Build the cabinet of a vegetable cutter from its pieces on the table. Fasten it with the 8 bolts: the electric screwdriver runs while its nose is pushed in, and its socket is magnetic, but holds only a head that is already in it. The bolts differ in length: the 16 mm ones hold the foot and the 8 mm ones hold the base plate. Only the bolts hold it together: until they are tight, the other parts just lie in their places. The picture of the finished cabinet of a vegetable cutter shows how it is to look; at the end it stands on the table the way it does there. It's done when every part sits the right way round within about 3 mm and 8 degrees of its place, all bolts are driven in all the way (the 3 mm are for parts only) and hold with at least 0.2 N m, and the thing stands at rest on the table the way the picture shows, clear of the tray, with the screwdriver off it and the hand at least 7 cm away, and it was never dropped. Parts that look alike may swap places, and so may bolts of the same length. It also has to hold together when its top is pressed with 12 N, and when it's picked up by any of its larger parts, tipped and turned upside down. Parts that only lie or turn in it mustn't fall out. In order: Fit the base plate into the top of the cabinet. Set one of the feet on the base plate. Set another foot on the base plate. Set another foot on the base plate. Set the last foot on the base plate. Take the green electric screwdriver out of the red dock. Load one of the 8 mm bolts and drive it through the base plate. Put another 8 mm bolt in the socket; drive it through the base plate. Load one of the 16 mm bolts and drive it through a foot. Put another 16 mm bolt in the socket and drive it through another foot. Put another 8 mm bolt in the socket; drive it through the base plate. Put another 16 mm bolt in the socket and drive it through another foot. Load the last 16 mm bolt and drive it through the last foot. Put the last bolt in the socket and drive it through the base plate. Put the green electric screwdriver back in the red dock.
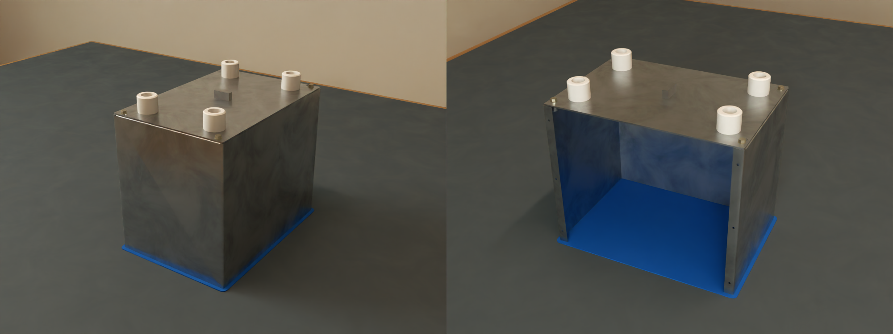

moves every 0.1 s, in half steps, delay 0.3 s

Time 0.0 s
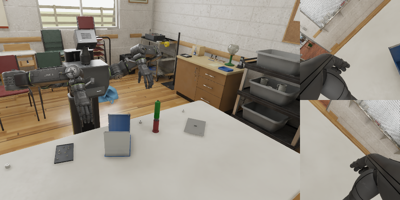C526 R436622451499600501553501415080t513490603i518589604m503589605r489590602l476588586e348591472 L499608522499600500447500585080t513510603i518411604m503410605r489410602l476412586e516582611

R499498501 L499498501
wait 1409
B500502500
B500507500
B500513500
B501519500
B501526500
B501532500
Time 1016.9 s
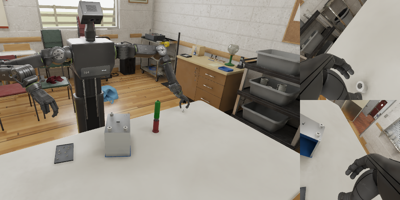C526 R395620448499600500592501461036t512515604i520564606m505564605r492534555l482533550e311588495 L584687604499600499402499479037t512485604i520435605m505436605r491466555l482467550e528584633

hold
hold
hold
hold
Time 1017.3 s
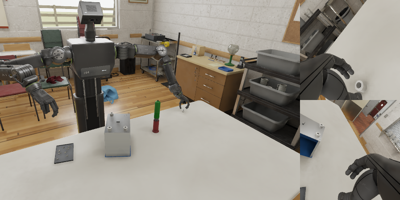C526 R395620448499600500592501461036t512515604i520564606m505564605r492534555l482533550e311588495 L584688604499600499402499478037t512485604i520435605m505436605r491466555l482467550e528585632

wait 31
L499500501
L500504500
L500510500
L499520499501500499500
L499526499
L499526499
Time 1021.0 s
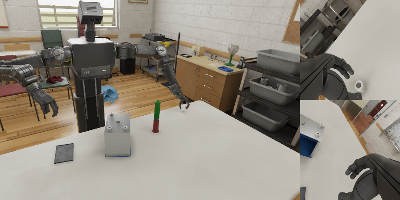C526 R395619448499600500592501461036t512515604i520564606m505564605r492534555l482533550e311588495 L584688604499600499402499478037t512485604i520435605m505436605r491466555l482467550e528585632

L500522500e504516484
L499514501
L499508501
hold
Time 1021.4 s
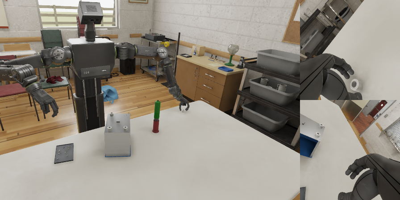C526 R395619448499600500592501461036t512515604i520564606m505564605r492534555l482533550e311588495 L584693604500600500402500478037t512485604i520435605m505436605r491466555l482467550e530587629

hold
hold
Lt500496500i500503500m500504500
Lt500491500i500509500m500509500
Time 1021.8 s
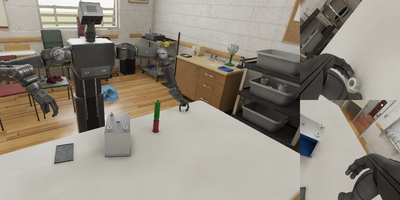C526 R395619448499600500592501461036t512515604i520564606m505564605r492534555l482533550e311588495 L584694604500600500402500478037t512485604i520435605m505436605r491466555l482467550e530588628

Lt500488500i500511500m500512500
Lt500490500i500511500m500510500
Lt500497500i500504500m500505500
Lt500502500i500499500m500501499
Lt501495498i500501499m500503498l500500499
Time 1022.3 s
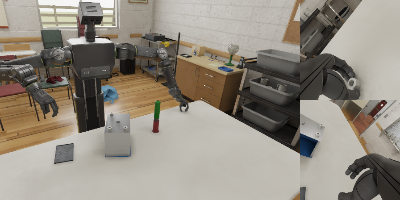C526 R395619448499600500592501461036t512515604i520564606m505564605r492534555l482533550e311588495 L584694604500600500402500478022t512478604i520442605m505443605r491466555l482467550e530588628

Lt501489497i499504499m500505498r500500498l500500498
Lt502485496i499506499m500507498l501500498
Lt501487496r500500497l501499498
Lt501487496i499507498m500508497l501499498
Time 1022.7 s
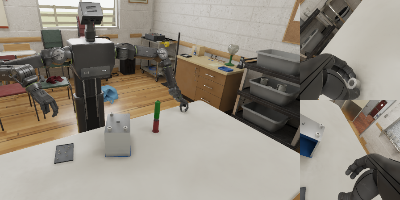C526 R395619448499600500592501461036t512515604i520564606m505564605r492534555l482533550e311588495 L584694604500600500402500478017t513476604i520446605m505447605r491466555l482467550e530588628

Li499508498r500500498
Lr500500498l500500498
L499496501i499507498r500500498l500500498
L497492500r500500498
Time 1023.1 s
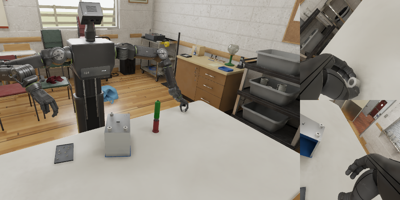C526 R395619448499600500592501461036t512515604i520564606m505564605r492534555l482533550e311588495 L584694604500600500402500478014t513474604i520446605m505447605r491466552l482466547e530588628

L497482500t500487496r500500498l500500498
L497470500499504501500r500499498
L497454497494510503500l500499498
L493438490490516507500r500499499
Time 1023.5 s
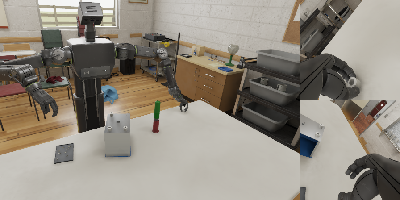C526 R395619448499600500592501461036t512515604i520564606m505564605r492534555l482533550e311588495 L584694604500600500402500479014t513474604i520447605m506447605r492466550l482466545e530588628

L487422476485526510500r500499499e469466565
L478412459482532513500r500499499
L466406441478538514500
L455404425478540514500t501487496r500499499
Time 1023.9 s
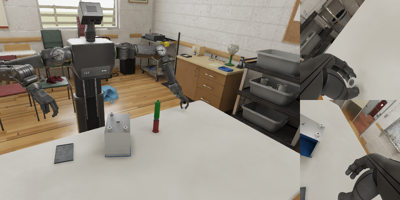C526 R395619448499600500592501461036t512515604i520564606m505564605r492534555l482533550e311588495 L583686603497600497401497484014t512474604i520447605m506447605r492465548l482466543e527585634

L450408411476540516500
L447414403478538514500
L444422397478536514500
L442428396480536514500
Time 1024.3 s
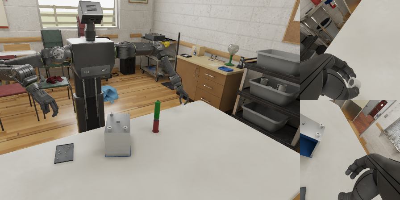C526 R395620448499600501592501461036t512515604i520564606m505564605r492534555l482533550e311587495 L578671593488599488401489505014t512474604i520447605m506447605r492464547l482465543e521580645

L440432390480534514500
L438436386480534514500
L437440385480532514500
L435442386480532514500
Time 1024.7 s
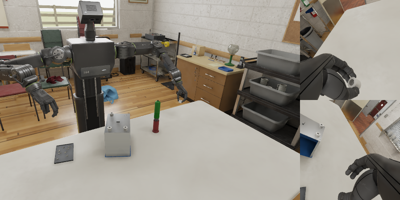C526 R395620448499600500592501461036t512515604i520564606m505564605r492534555l482533550e311587495 L569658576477595480405483527014t512474604i520447605m506447605r492464547l482465543e519578648

L434444387480532514500
L434448387482532513500t502488496
L434452385480534514500
L435456383480536514500
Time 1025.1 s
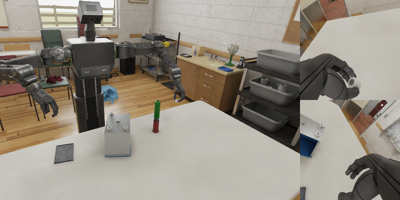C526 R395620448499600500592501461036t512515604i520564606m505564605r492534555l482533550e311587495 L559649559468591476412480544014t512474604i520447605m506448605r492464547l482465543e522578644

L435458383478536514500t501487496
L437460385478538514500
L440466390476538516500
L444474397476540516500
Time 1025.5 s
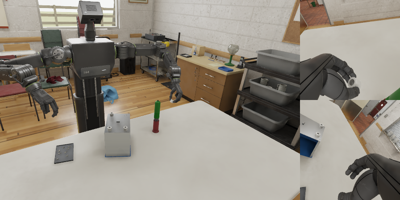C526 R395619448499600500592501461036t512515604i520564606m505564605r492534555l482533550e311587495 L547640538454585474426480564014t513475604i520447605m506448605r492464547l482465543e527579635

L453484411475540517500
L461490425476540516500
L473498445478536514500
L481500462480530511500
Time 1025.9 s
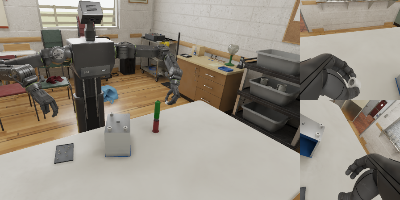C526 R395620448499600500592501461036t512515604i520564606m505564605r492534555l482533550e311587495 L537635520441577475444483581014t513475604i520447605m506448605r492464547l482465543e532581623

L490502479486522509500
L494502492492514506500m499506498
hold
Li499507498
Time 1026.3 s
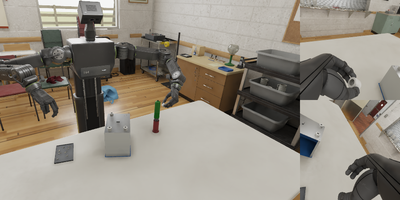C526 R395620448499600500592501461036t512515604i520564606m505564605r492534555l482533550e311587495 L532634510431569480463490592014t513475604i520447605m506448605r492464547l482465543e534586612

L499500501
hold
hold
hold
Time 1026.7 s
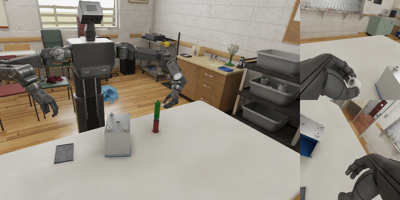C526 R395619448499600500592501461036t512515604i520564606m505564605r492534555l482533550e311587495 L532634510429567481467491594014t513474604i520447605m505448605r492464547l482465543e535587609

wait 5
Lt500488496
Li498508497
hold
hold
Lt502487497i499507498
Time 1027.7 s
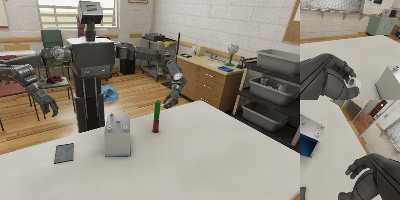C526 R395620448499600500592501461036t512515604i520564606m505564605r492534555l482533550e311587495 L532634509429568481467491594014t513474604i520447605m505448605r492464547l482465543e535587609

hold
hold
hold
hold
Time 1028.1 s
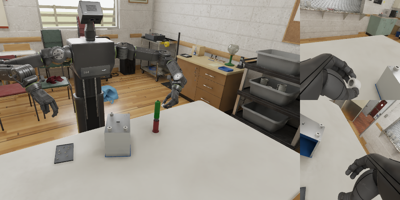C526 R395620448499600500592501461036t512515604i520564606m505564605r492534555l482533550e311587495 L532634509429568481467491594014t511475604i520448605m505448605r492464547l482465543e535587609

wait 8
Lt501487496
hold
hold
hold
hold
hold
hold
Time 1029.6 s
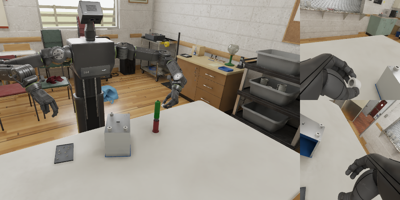C526 R395620448499600500592501461036t512515604i520564606m505564605r492534555l482533550e311587495 L532634509429568481467491594014t512475604i520447605m505448605r492464547l482465543e535587609

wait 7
Li499508497
hold
hold
Lt502487496
hold
hold
hold
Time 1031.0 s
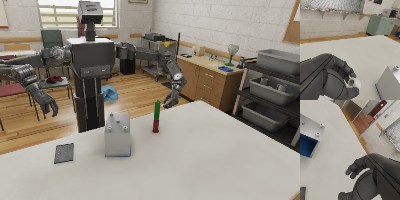C526 R395620448499600500592501461036t512515604i520564606m505564605r492534555l482533550e311587495 L532634509429568481467491594014t512475604i520448605m505448605r492464547l482465543e535587609

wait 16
Lt503487496
hold
Lm501505498
Lt501487496
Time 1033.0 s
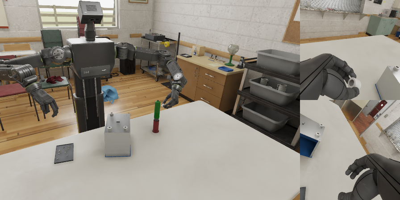C526 R395620448499600500592501461036t512515604i520564606m505564605r492534555l482533550e311587495 L532634509429568481467491594014t512475604i520448605m505448605r492464547l482465543e535587609

hold
hold
hold
hold
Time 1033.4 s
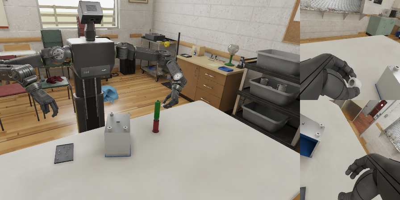C526 R395620448499600500592501461036t512515604i520564606m505564605r492534555l482533550e311587495 L532634509429568481467491594014t513475604i520447605m506448605r492464547l482465543e535587609

hold
hold
hold
hold
Lt502487496
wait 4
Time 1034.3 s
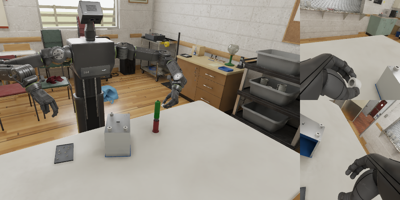C526 R395620448499600500592501461036t512515604i520564606m505564605r492534555l482533550e311587495 L532634509429568481467491594014t513475604i520447605m506448605r492464547l482465543e535587609

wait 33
L500496503497498500500
L500496503494498497500
L501494507487494496500i498507498
L503492508480490492500
L506488511470486490500
L509486514462484488500
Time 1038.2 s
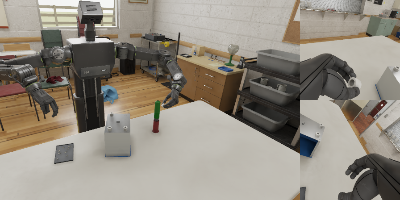C526 R395620448499600500592501461036t512515604i520564606m505564605r492534555l482533550e311587495 L532634510429567480466492594014t513475604i520447605m506448605r492464547l482465543e534587610

L511484517457482486500
L513482518456480485500
L514482517459480485500e483526548
L513484515463482486500
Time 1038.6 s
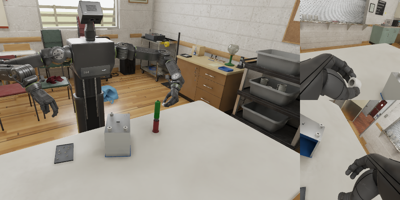C526 R395620448499600501592501461036t512515604i520564606m505564605r492534555l482533550e311587495 L533633510433567469461504592014t513475604i520447605m506448605r492464547l482465543e533588616

L510486513467484488500
L511484514466484489500
L513482518462482488500
L517480522456480488500e434626533
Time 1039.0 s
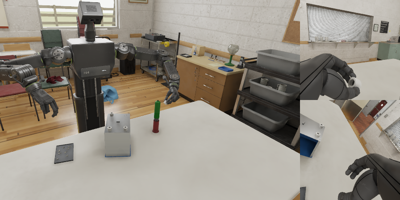C526 R394620448499600500592501461036t512515604i520564606m505564605r492534555l482533550e311588495 L535630512444562446453530583014t513475604i520447605m506448605r492464547l482465543e531591624

L520480522453478485500
L523480522453476485500e404650504
L521482521453476485500t501487495e395650481
L520484520453476485500e388648460
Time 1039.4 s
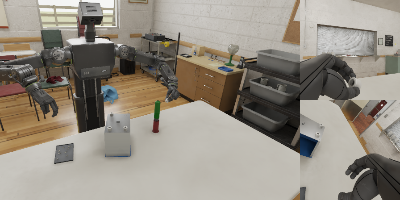C526 R394619448499600501592501461036t512515604i520564606m505564605r492534555l482533550e311588495 L538627513454552428449551569014t513475604i520447605m506448605r492464547l482465543e524605630

L519486521453478485500e385636437
L520486520456478485500t500487496e388618420
L521484521457480486500
L526484522463484489500e426566416
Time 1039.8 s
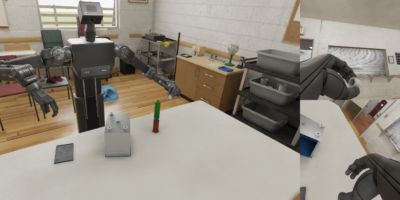C526 R395619448499600500592501461036t512515604i520564606m505564605r492534555l482533550e311588495 L542623516469535411447571546014t513474604i520447605m506448605r492464547l482465543e509628630

L528486522470488490500
L528490520480492495500t502487496m499505498
L520494514489494497500
L513500510
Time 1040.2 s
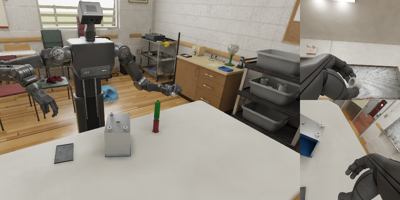C526 R394620448499600500592501461036t512515604i520564606m505564605r492534555l482533550e311588495 L545620518480517403449583524014t512474604i520447605m506448605r492464547l482465543e493645617

hold
hold
hold
hold
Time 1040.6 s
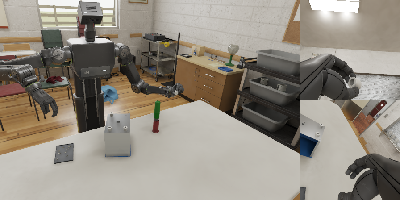C526 R394620448499600500592501461036t512515604i520564606m505564605r492534555l482533550e311588495 L550618521486506401451586513014t512474604i520447605m505448605r492464547l482465543e490648612

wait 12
Li499508497
hold
hold
hold
Lt501488497
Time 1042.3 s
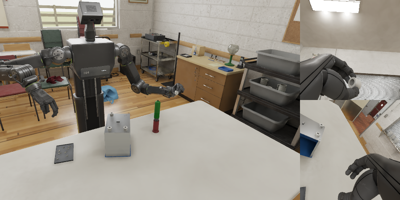C526 R394620448499600500592501461036t512515604i520564606m505564605r492534555l482533550e311588495 L550618521486506401451586512014t512474604i520447605m505448605r492464547l482465543e490648611

hold
hold
Lt502487496
hold
hold
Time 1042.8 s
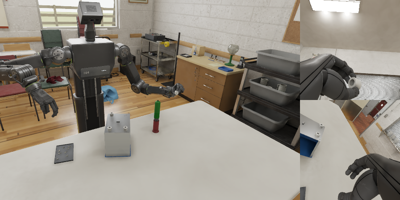C526 R394620448499600500592501461036t512515604i520564606m505564605r492534555l482533550e311588495 L550618521486506401451586512014t512475604i520447605m505448605r492464547l482465543e490648611

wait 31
Lt503487496
hold
hold
Lt502487496
Lt501487496
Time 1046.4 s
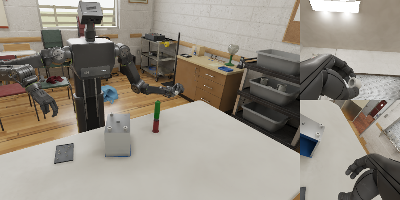C526 R394620448499600500592501461036t512515604i520564606m505564605r492534555l482533550e311588495 L550618521486506401451586512014t512475604i520447605m505448605r492464547l482465543e490648611

hold
hold
hold
hold
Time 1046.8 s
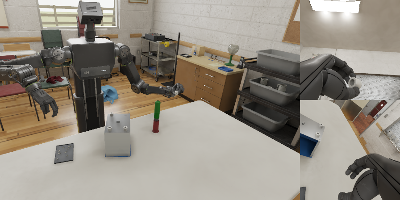C526 R394620448499600500592501461036t512515604i520564606m505564605r492534555l482533550e311588495 L550618521486506401451586512014t513475604i520447605m505449605r492464547l482465543e490648611

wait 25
L496498501501502499500
L494498500503502497500
L486500497510504493500
L477504492518506490500
L466506486527510484500
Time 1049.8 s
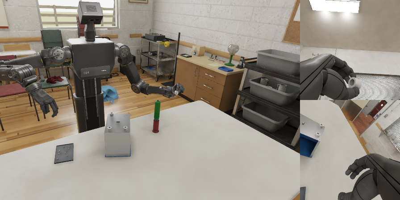C526 R394620448499600501592501461036t512515604i520564606m505564605r492534555l482533550e311588495 L550618521486507401452587513014t512475604i520447605m505449605r492464547l482465543e490648611

L455508481534514483500t501487496
L446510478537516480500e553454558
L440512475541516478500
L438512472541518478500
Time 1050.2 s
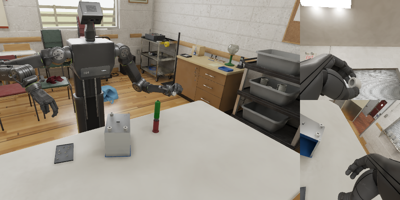C526 R394620448499600501592501461036t512515604i520564606m505564605r492534555l482533550e311588495 L546619519483518403458587524014t512475604i520447605m505449605r492464547l482465543e492646615

L435510469541518478500
L432510467539518477500
L430510462539516477500
L426512461541516476500
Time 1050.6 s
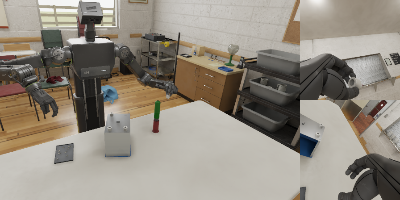C526 R394620448499600500592501461036t512515604i520564606m505564605r492534555l482533550e311588495 L536622515477541412471584547014t512474604i520447605m505448605r492464547l482465543e501638625

L423514461542518477500
L425516465541518478500
L430516471539516480500
L432516472538514478500
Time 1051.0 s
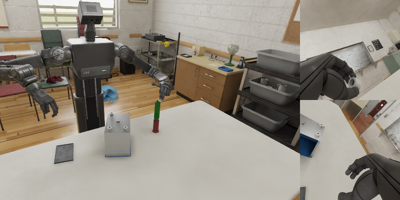C526 R394620448499600500592501461036t512515604i520564606m505564605r492534555l482533550e311588495 L524625508476563426487573567014t512474604i520447604m505449605r492464547l482465543e516622628

L429514470538514478500
L426514464539514477500
L426512461539514477500
L425512460541514476500t502488496
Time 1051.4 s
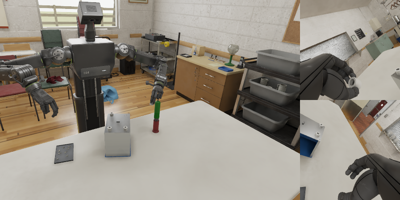C526 R395620447499600500592501461036t512515604i520564606m505564605r492534555l482533550e311588495 L514628504478578442500559580013t512474604i520447604m505449605r492464547l482465543e529602622

L422514460541516476500
L420516458539516477500e490518376
L418518458538516478500
L412522456534514480500
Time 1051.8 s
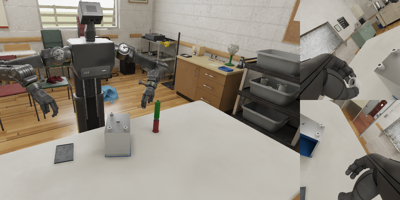C526 R394620448499600500592501461036t512515604i520564606m505564605r492534555l482533550e311588495 L502632498485592463514539591013t512474604i520447604m505449605r492464547l482465543e530608608

L405526451530512484500
L399534449520508489500
L398544447513506493500
L411552457
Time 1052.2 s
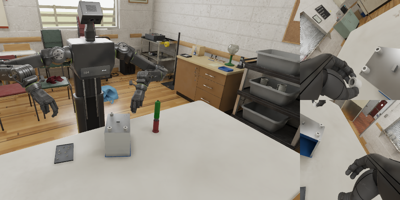C526 R394620448499600500592501461036t512515604i520564606m505564605r492534555l482533550e311587495 L487636491496599487526513596013t512474604i520447604m505449605r492464547l482465543e527611587

L429556470
L455552483
L476542493
L490528499
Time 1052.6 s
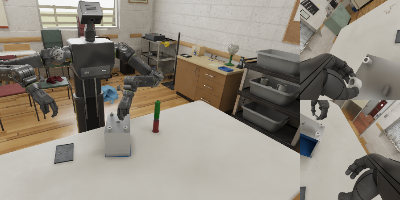C526 R394620447499600501592501461036t512515604i520564606m505564605r492534555l482533550e311587495 L471643482500600496530504595013t512474604i520447604m505449605r492464547l482465543e519615570

L499518501
L500508503
hold
hold
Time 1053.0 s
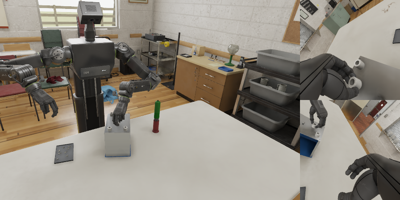C526 R394620448499600500592501461036t512515604i520564606m505564605r492534555l482533550e311587495 L467650480500600495530505595013t512474604i520447604m505449605r492464547l482465543e515619567

Lt503488496
hold
hold
Lt502488497
